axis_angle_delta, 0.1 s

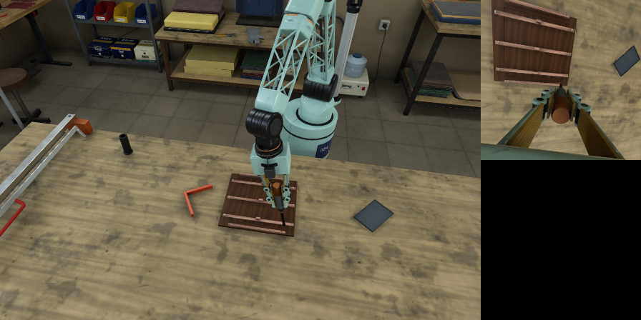R 376 -603 195, 20 10 -97, 74 63 22, 30. Base. Camera 855 -1169 1120, -56 45 -70, 63 78 0

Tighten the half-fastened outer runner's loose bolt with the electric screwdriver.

position: 1.7 3.7 1.0; rotation: -0.78 0.63 -0.03 9.0; gripper: 0.0
base: 0.0 0.0 0.0
